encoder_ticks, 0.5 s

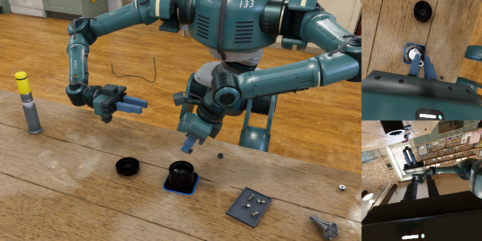R joints 44 65 -67 100 -11 58 -110, 405 -150 176, 0 100 1, -100 0 0, 24. L joints 93 30 -104 99 -78 53 -22, 452 10 119, -1 -43 -90, -100 -7 4, 13. Torso joints 352. Base. Camera 1140 262 676, -78 -31 -55, -37 93 1
2548,2788,1280,3182,1925,2705,801,24,3104,2384,860,3172,1159,2655,1799,13,352,0,0,2048

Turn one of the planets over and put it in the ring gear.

2548,2788,1280,3182,1925,2705,801,24,3146,2202,790,3037,1130,2814,1887,7,352,0,0,2048
